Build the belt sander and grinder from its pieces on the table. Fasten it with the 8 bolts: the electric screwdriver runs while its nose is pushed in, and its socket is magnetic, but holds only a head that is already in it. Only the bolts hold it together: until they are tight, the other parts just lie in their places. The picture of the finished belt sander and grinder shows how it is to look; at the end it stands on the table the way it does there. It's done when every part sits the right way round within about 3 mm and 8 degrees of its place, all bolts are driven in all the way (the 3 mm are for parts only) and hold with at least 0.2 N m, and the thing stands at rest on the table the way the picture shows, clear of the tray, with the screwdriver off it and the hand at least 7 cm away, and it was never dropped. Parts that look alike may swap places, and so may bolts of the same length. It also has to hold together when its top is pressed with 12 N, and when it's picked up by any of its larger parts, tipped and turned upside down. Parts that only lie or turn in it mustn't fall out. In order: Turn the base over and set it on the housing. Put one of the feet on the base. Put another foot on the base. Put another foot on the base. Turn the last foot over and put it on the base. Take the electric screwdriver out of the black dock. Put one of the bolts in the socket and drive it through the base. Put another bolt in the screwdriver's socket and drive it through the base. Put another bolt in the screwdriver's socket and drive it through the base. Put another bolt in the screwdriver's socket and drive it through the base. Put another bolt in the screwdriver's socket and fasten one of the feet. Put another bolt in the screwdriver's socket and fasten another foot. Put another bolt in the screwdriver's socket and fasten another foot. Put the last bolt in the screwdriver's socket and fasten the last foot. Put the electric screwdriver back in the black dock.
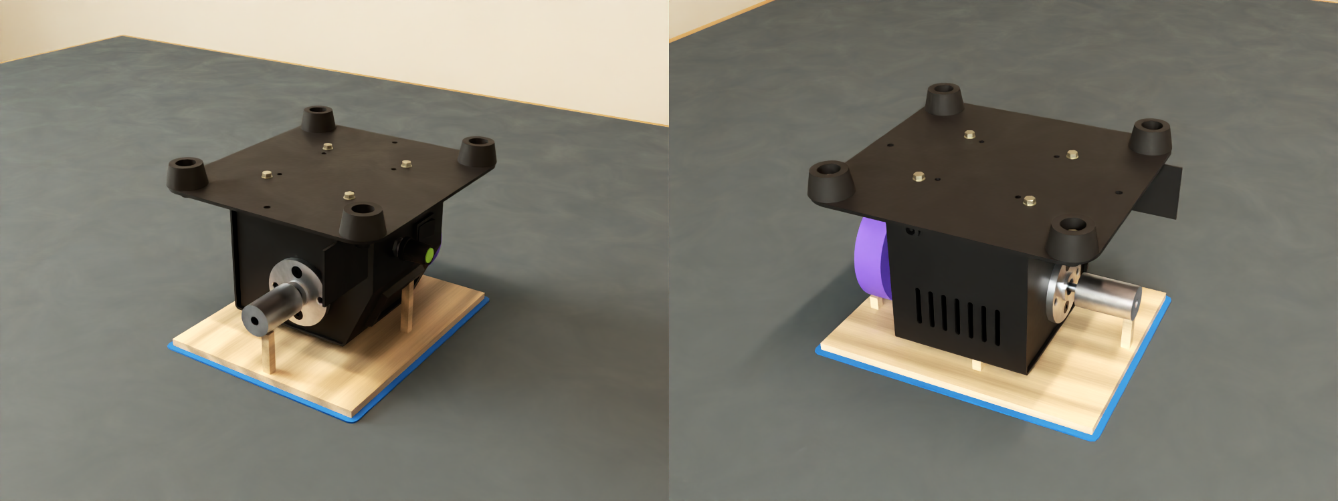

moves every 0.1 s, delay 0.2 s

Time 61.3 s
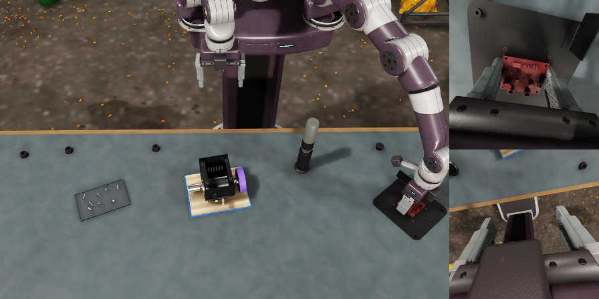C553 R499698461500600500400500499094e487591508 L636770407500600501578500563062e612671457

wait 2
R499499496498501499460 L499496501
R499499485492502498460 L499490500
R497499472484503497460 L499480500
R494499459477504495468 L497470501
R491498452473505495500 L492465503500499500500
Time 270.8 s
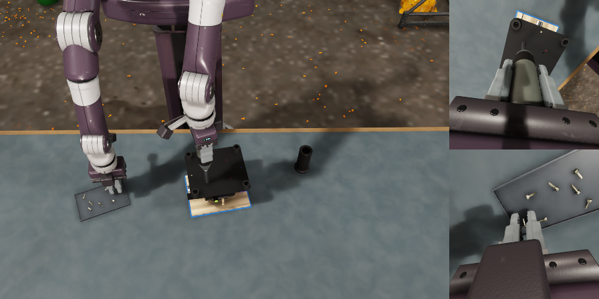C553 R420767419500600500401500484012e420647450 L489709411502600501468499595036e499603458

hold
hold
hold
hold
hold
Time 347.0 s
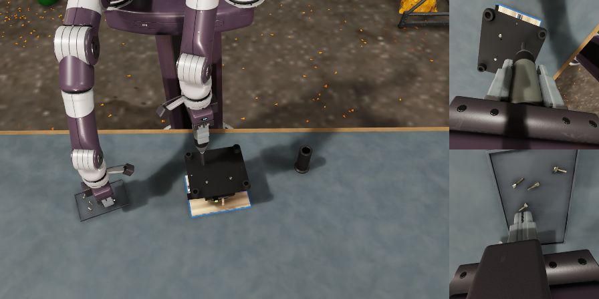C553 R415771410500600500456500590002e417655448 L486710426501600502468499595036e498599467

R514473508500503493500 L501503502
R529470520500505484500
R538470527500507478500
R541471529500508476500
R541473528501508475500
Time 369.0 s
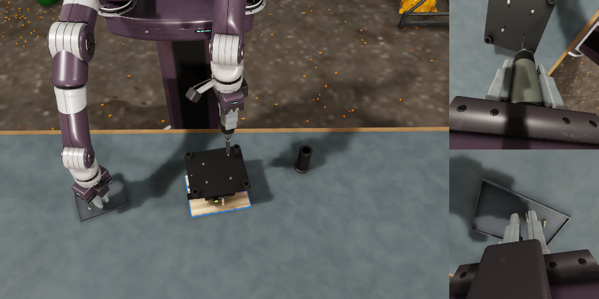C553 R411767408501600500446501416014e415653449 L503700429501600501468499595035e509592476

L500505502
L501504502
L501502502
L501501502
L500501502
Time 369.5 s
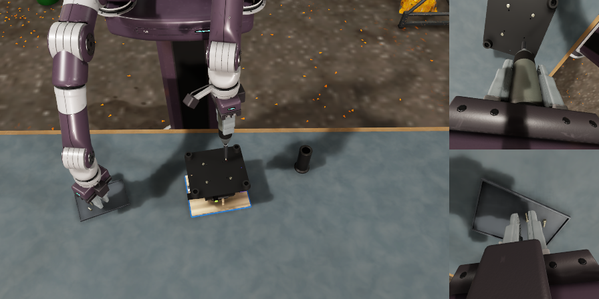C553 R411767408501600500446501416014e415653449 L502705429501600501468499595035e508594473

hold
L500500501
L500500501
hold
hold
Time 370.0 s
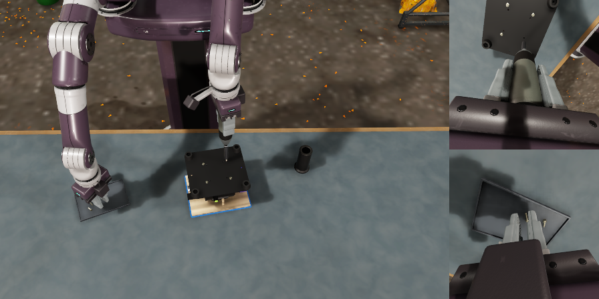C553 R411767408501600500446501416014e415653449 L502706429501600501468499595035e508595472

R500499501
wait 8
L500499501
L500501501
L500503501
L500503501
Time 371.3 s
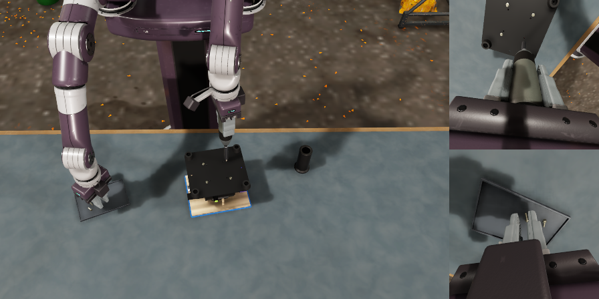C553 R411767408501600500446501416014e414653449 L502707429501600501468499595035e508595472

L500501501
hold
hold
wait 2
L500502501
hold
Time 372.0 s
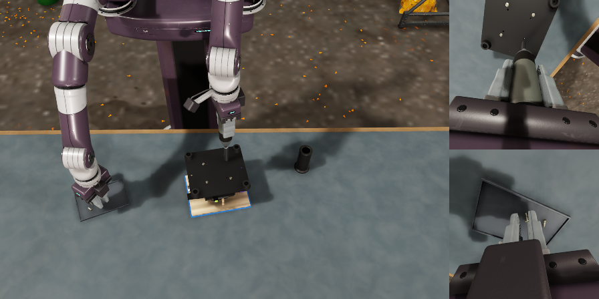C553 R411767408501600500446501416014e414653449 L502708429501600502468499595035e508596471

hold
L500502501
hold
L500502502499500501500
hold
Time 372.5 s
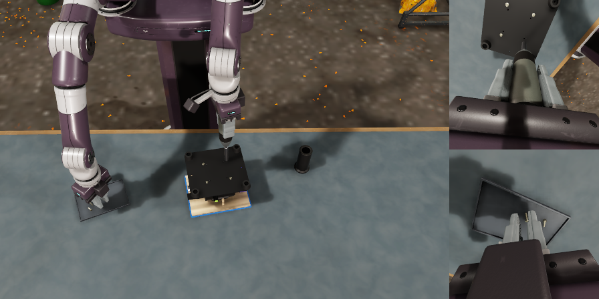C553 R411767408501600500446501416014e414653449 L502708429502600502468499595035e508596471

L500502501
hold
L500503501
hold
hold
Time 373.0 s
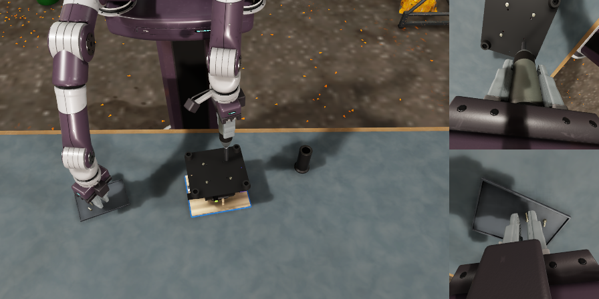C553 R411767408501600500446501416014e414653449 L502708429501600501468499595035e508596471

hold
hold
hold
L500503501
hold
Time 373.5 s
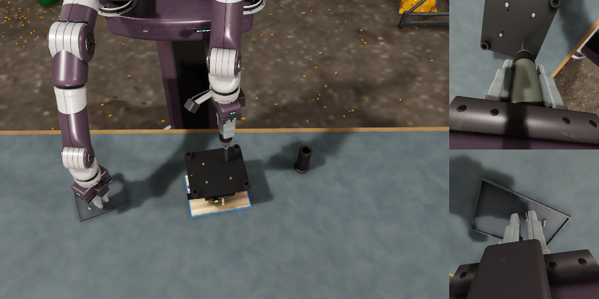C553 R411767408501600500446501416014e414653449 L502708429501600501468499595035e508597471

hold
hold
hold
hold
hold
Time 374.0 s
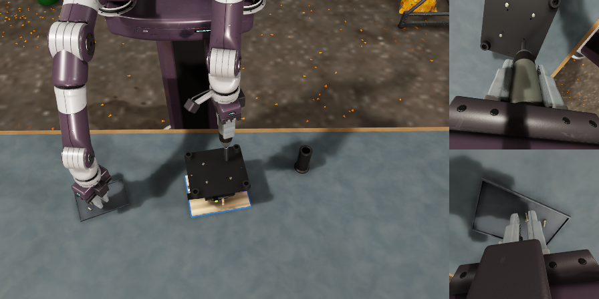C553 R411767408501600500446501416014e414653449 L502709429501600501468499595035e508597471

L500503501
hold
hold
hold
hold
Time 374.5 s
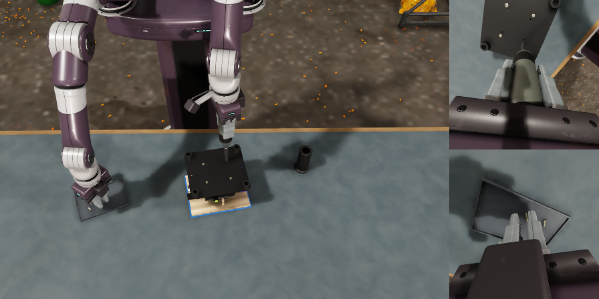C553 R411767408501600500446501416014e414653449 L502709429501600501468499595035e508597471

hold
hold
hold
hold
hold
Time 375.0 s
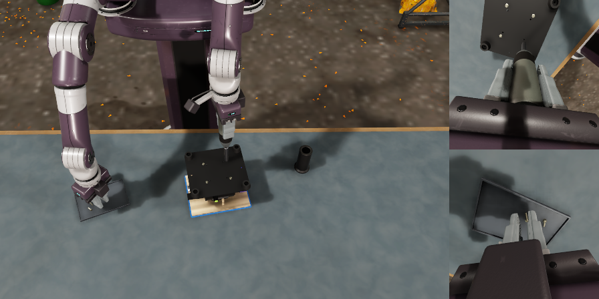C553 R411767408501600500446501416014e414653449 L502709429501600501468499595035e508597471

L501503501
hold
hold
hold
hold
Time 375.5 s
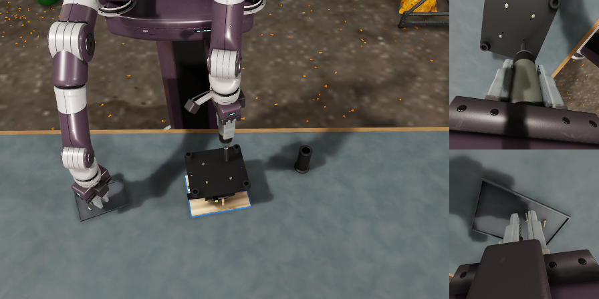C553 R411767408501600500446501416014e414653449 L502709429500600501468499595035e508597471

L501503501
hold
R500500501500500500496
R499504500
R497508500
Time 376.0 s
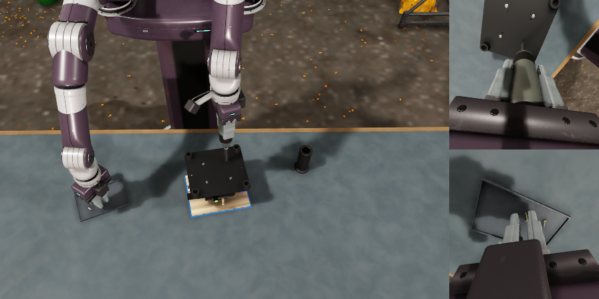C553 R411767408501600500446501416014e414653449 L502709429500600501468499595035e508597471

R498509500499499500500 L500503501
R500507501
R500503500
hold
hold
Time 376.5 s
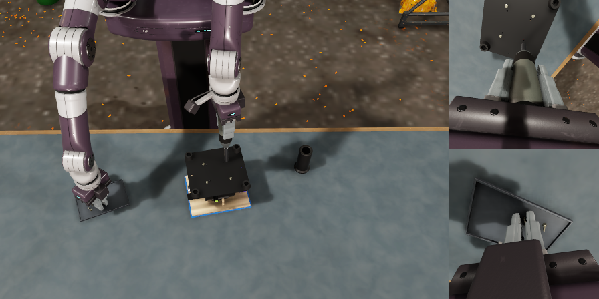C553 R410771408501600500447500415009e414657449 L502709429501600501468499595035e508597470

R500500501500500500491 L501503501
L501504501
L501503501
hold
hold
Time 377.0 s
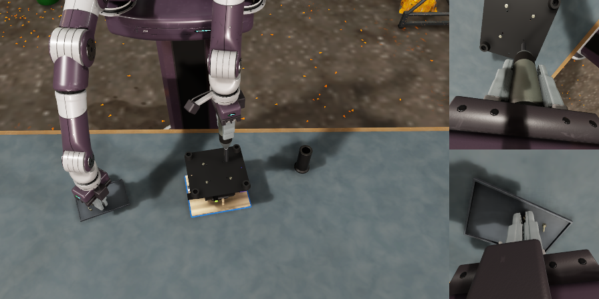C553 R410771408501600500447500415006e414657449 L502710429501600501468499595035e508597470

R501500503
R501499505
R501499506
R500499506
hold
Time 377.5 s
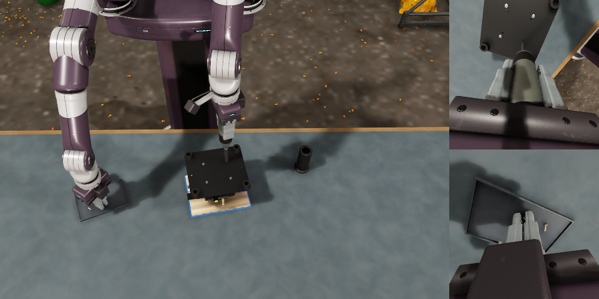C553 R410771409501600500447500415006e414656449 L502710429501600501468499595035e508597470

R500499502500500500514
R501499501500500500504
R501499500
R503499499
R505500498
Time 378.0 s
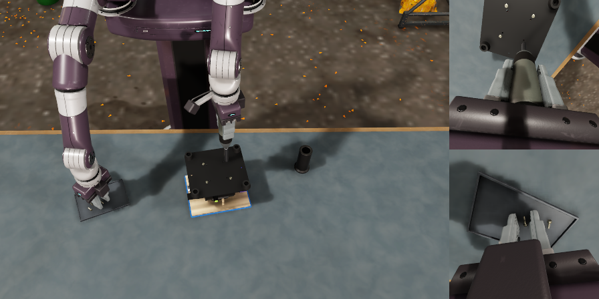C553 R410771410501600500447500415011e414655449 L502710429501600501468499595035e508597470

R506500497
R506501497
hold
hold
R501501500500500500500
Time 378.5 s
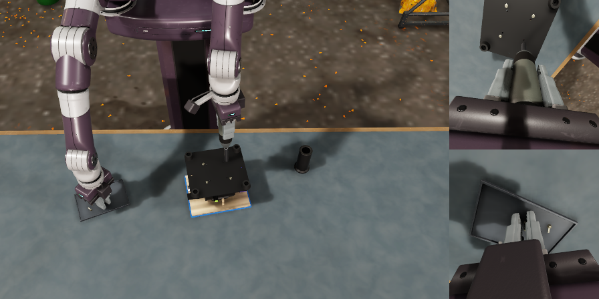C553 R412771409501600500447500415010e415656449 L502710429501600501468499595035e508597470

hold
R501500500500500500490
hold
hold
hold
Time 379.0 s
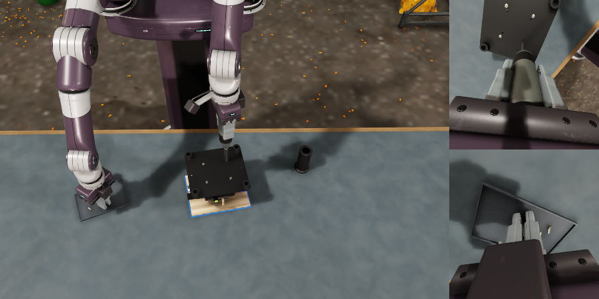C553 R412771409500600500447500415002e416657449 L502710429501600501468499595035e508597470

hold
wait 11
R501495501
R502485501500501499500
R505478503500507498500
R510479508501518495500
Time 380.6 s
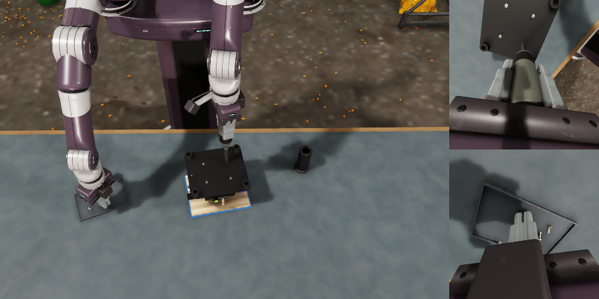C553 R413769409500600500447500415002e416656449 L502710429501600501468499595035e508597470

R515483510501527492500
R517487512502530490500
R518489512503531489500
R518489512504532489500 L501503501
R519489512506531490500
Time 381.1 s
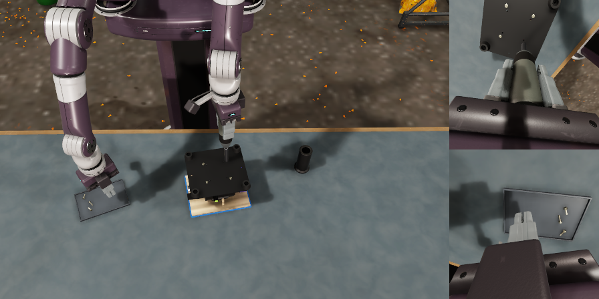C553 R419760413512599499417510444002e415644450 L502710429501600501468499595035e508597470

R519490513507530490500
R519491513507530489500
R519490512508531489500
R519489512510530489500
R519488512511529489500
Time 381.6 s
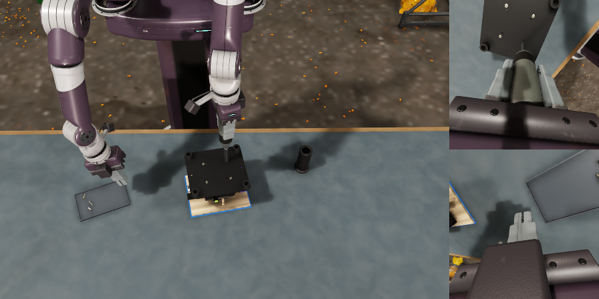C553 R429755420530595497405530500002e415638452 L502710429500600501468499595035e508597470

R519489512511529489500
R519489512512529489500
R518489513514528489500
R518489513515528489500
R517489512515527489500
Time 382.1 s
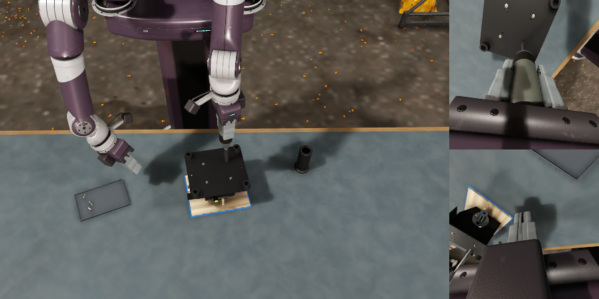C553 R439749426546589496428540556002e415634455 L502710429500600501468499595035e508597470

R517489512515525489500
R516490511515523489500
R513492510514520491500
R510494508511515493500
R508495506508511495500
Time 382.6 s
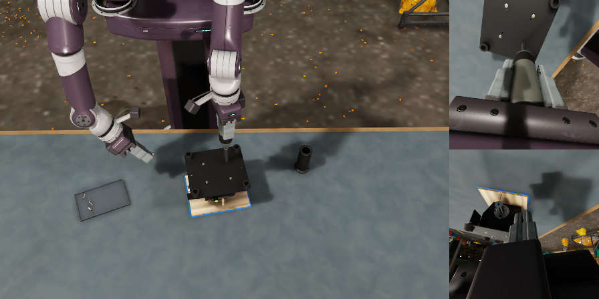C553 R448744432560579495471528591002e415632456 L502710429500600501468499595035e508597470

R506497504505507496500
R503498502502503498500
hold
hold
hold
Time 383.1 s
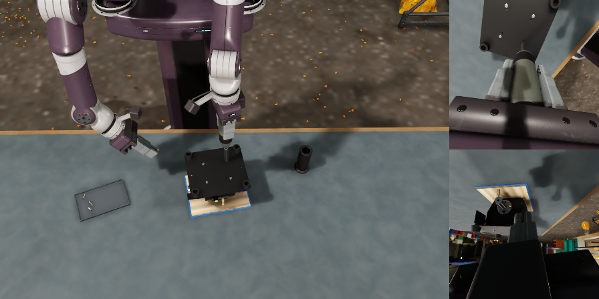C553 R451742434565576494487519597002e414632456 L502710429500600501468499595035e508597470

hold
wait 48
L501498501
L501493501
L501489501
L500483501
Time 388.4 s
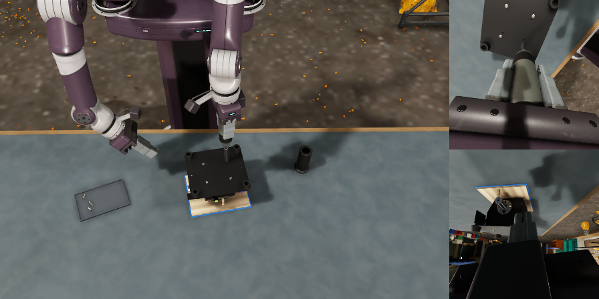C553 R451742434565576494487519597002e414631456 L502709429500600501468499595035e508597471

L498476504499500501500
L495470507498500505500
L487468513496500512500
L478471519494500519500
L471483526493500524500
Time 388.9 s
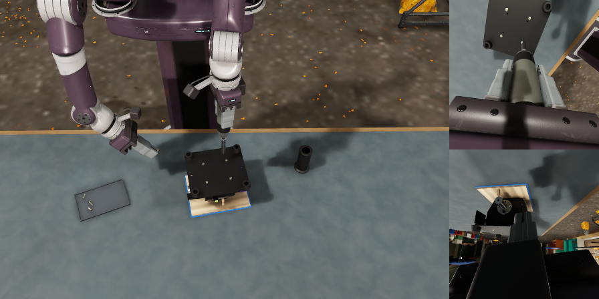C553 R451742434565576494487519597002e414631456 L500698430495600498468500595035e509591477

L468497529493500525500
L475513524493500523500
R500500500 L484525516494500521500
L492530509495500518500
L495528505495500515500
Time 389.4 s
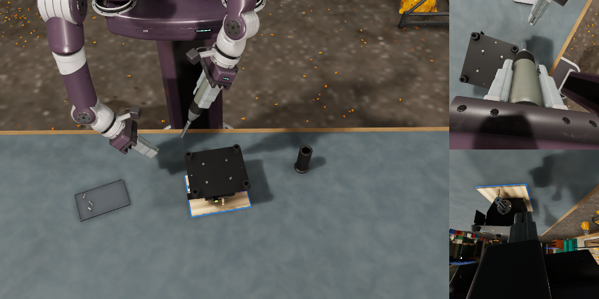C553 R451742434565576494487519597002e414631456 L485696443454588486468499595035e513584486

L496523504495500512500
L497518504496500510500
L498513505497500508500
L498509504498500505500
L499505502499499503500
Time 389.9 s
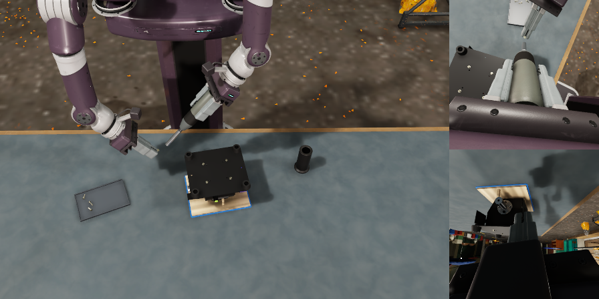C553 R451742434565576494487519597002e414631456 L482710444434572479469499595035e519599472

L499501502
hold
hold
hold
hold
hold
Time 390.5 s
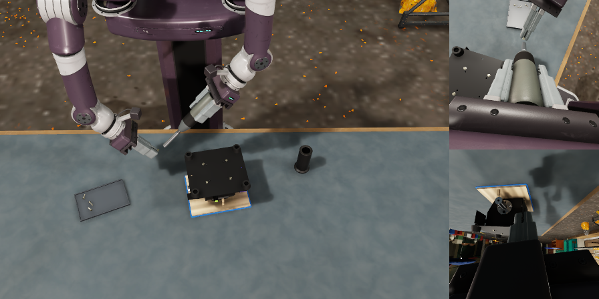C553 R451742434565576494487519597002e414631456 L482712445432570477468499595035e521603469

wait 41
L498499500
L493500497
L489502496
L490502497
R500498501 L494502498
L496502499
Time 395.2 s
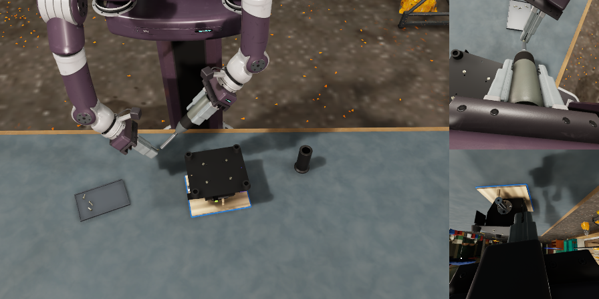C553 R451742434565576494487519597002e414631456 L479713443432570478468499595035e518604468

L497502500
L496503499
L495503499
L496501499
hold
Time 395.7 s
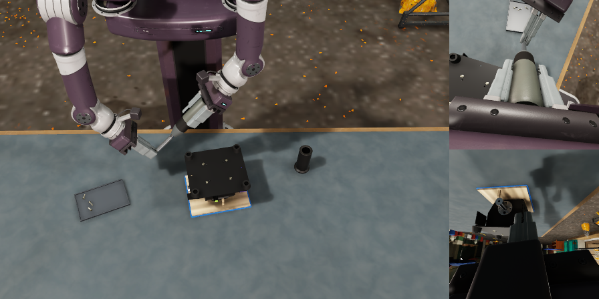C553 R450742434564576494487519597002e414631456 L477714442432570478468499595035e516606467

L499499500
L501498500
L501497501
L501498501
hold
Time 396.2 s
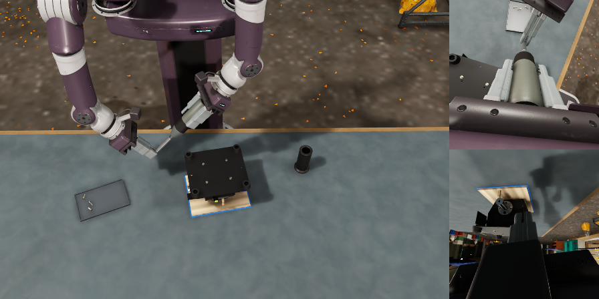C553 R450742434564576493487519597002e414631456 L476715442432570478468499595035e516606467

hold
hold
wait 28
R501499502500500500516
hold
R500500501 L500498501
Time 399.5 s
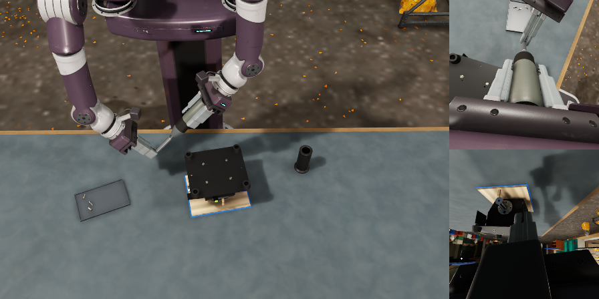C553 R451742434565576494487519597002e414631456 L477714442432570478468499595035e516606467

R494504499502502501500 L503494502
R485509495504505502500 L508490504
R477510492509512506500 L511484502500501497500
R471510491515519510500 L513477498502501493500
R467510490517524513500 L515470493504500488500
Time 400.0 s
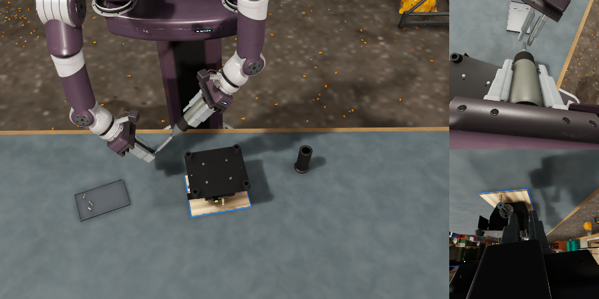C553 R448744433563577494490516598018e413633455 L478713443432570477468499595035e518604468

R465509489517527514503 L516464490505500484500
R464508489515528514500 L521466483505500481500
R464508490514528515496 L528474475505499479500
R464507489512529515500 L534484469505499478500
R465506488510530515500 L536493465505499479500
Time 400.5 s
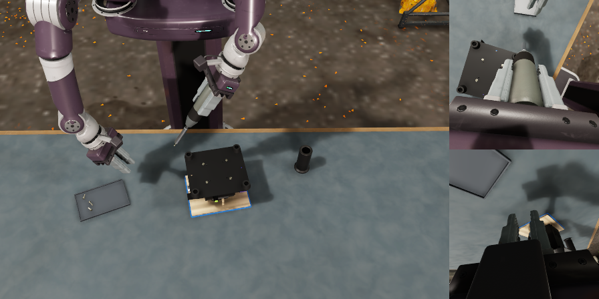C553 R430750427543590496533489594021e409632453 L487698438452586485469499595035e516588482

R466506488509530515500 L535498465504499480500
R466507489507531515500 L533499467504499482500
R465507489505530515500 L529499471503499485500
R466506488504528515500 L526499476502500488500
R470506490502521511500 L521498480500500493500
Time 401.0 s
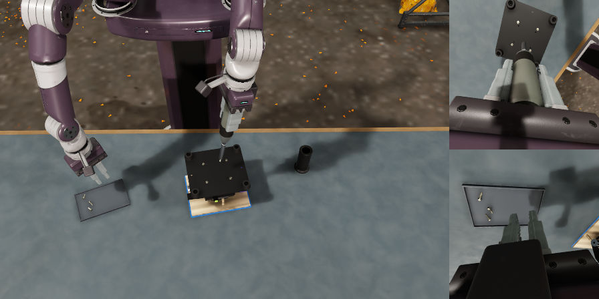C553 R411754420516599498580488558017e407634450 L506694421488599496468500595034e514591476

R475507492501511506500 L517498483499500497500
R484511496 L513499487
R494517500 L508501492
R499519501 L505504497
R500517501 L502506500
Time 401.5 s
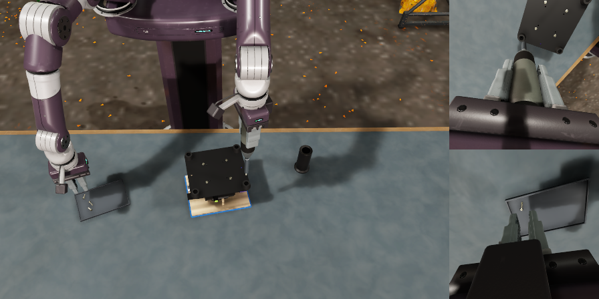C553 R396759415501600501595499530017e404641449 L516695410500600498468502595035e516598469

R501510501 L501504501
hold
L500498502
R500499501
hold
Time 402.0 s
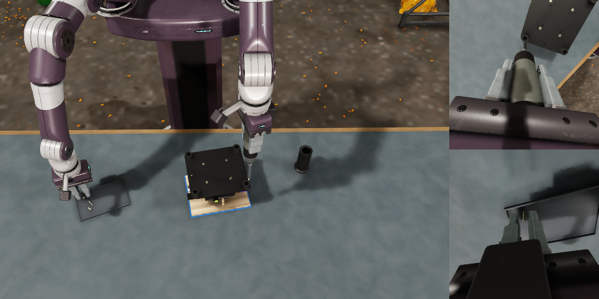C553 R396767415500600501595499531017e404648449 L518697409500600498468502595035e517600467

hold
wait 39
L498499501
L496500501
L497501501
L499503500
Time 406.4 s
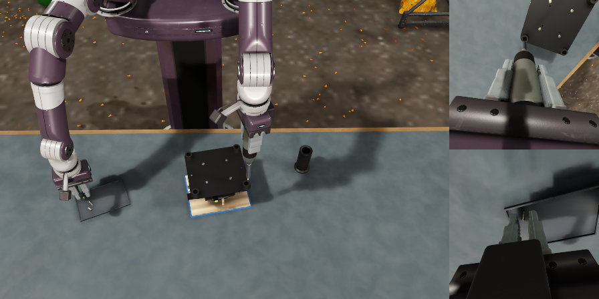C553 R396767415500600500595500531017e404648449 L517698409500600498468502595035e517600467

L500504501
L501503501500500500500
L500502501
L499503502
L499503502
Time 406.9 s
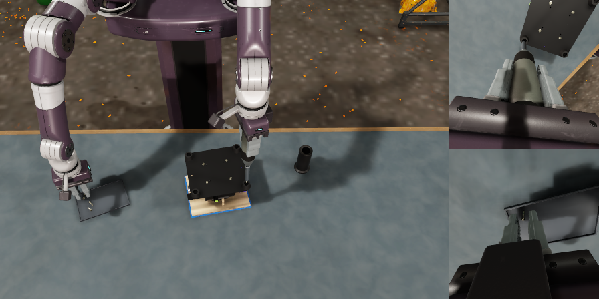C553 R396767415500600500595500531017e404648449 L516700408500600498468502595035e516601466

L500503502
L500502501
L501502501
L501501501
L500500502
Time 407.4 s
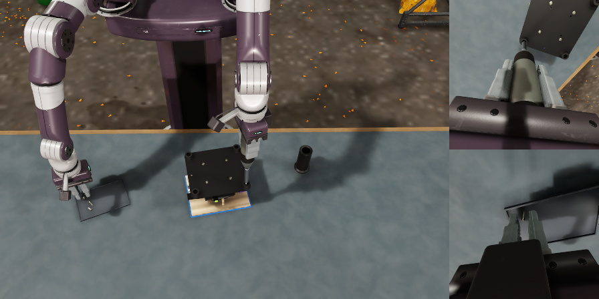C553 R396767415500600500595500531017e404648449 L516703408500600498468502595035e516603465

L500500502
hold
L500499501
L500499501
L500499501
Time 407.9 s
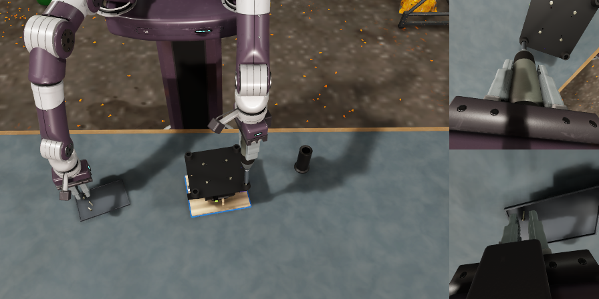C553 R396767415500600500595500531017e404648449 L516704409500600498468502595035e516603465

L500499501
L500499501
L500500501
L500501501
L500500501
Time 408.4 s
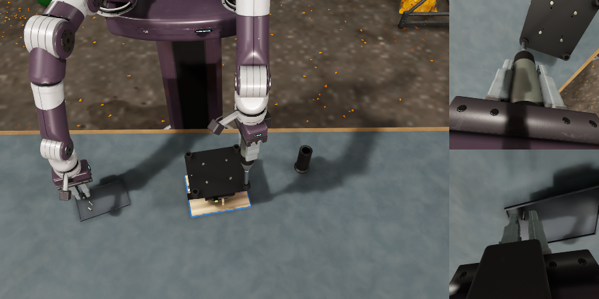C553 R396767415500600500595500531017e404648449 L516705408500600498468502595035e516604464

L500499501
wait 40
L500499501
L500502501
L500503502
L501504502
